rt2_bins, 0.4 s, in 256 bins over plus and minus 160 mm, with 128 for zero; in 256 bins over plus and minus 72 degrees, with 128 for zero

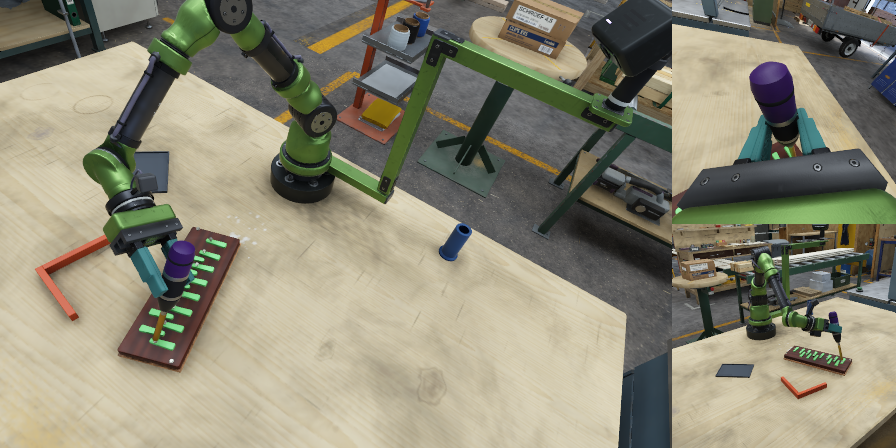R 475 72 922, 29 88 -38, 91 -14 39, 37. Camera 654 378 1460, -62 -24 -74, -53 83 18

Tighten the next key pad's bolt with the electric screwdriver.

0 137 122 136 126 141 126 255
